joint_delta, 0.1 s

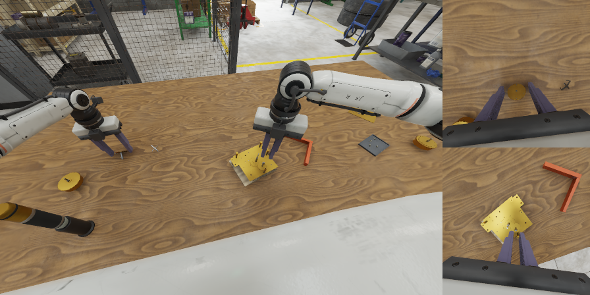R joints 76 54 -81 116 -96 93 92, 391 -230 119, -5 -1 -100, -51 -86 3, 16. L joints 75 35 -87 54 83 -78 -158, 589 328 24, 0 0 -100, 6 -100 0, 65. Torso joints 352. Base. Head -12 54. Camera 142 -15 551, 58 -12 -81, -21 -98 0

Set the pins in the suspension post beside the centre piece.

R500500500500500500500499 L499499500498499501499460 B500500500
